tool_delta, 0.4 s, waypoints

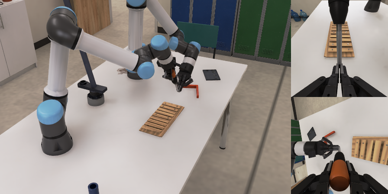R 130 790 1531, 27 84 46, -39 54 -75, 33. L 186 934 1635, -37 65 -67, -88 0 48, 2. Camera 1013, -1 52 85, 100 2 0

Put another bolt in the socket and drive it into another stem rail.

R499500502501500500482 L497500500500501500498
